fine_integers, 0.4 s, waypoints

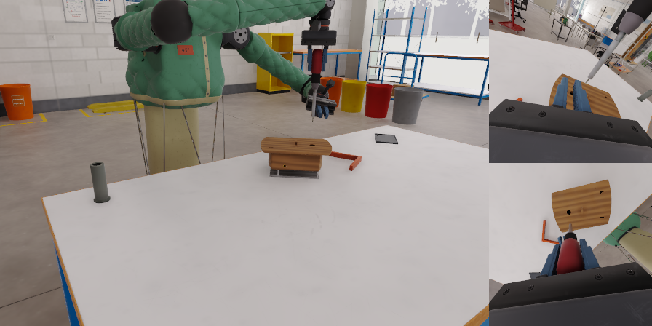R 676 204 368, 1 0 -100, -63 -78 -1, 35. L 665 269 194, 76 -62 -19, -59 -79 18, 12. Camera 1578 -705 477, -78 53 -34, 56 83 1
67637,20409,36772,-29589,10479,-128,3511,66550,26894,19442,20167,-5120,15627,1227

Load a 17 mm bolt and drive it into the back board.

65739,22926,31441,-29578,10469,-219,2506,67328,36041,21667,22122,-1913,12550,1227
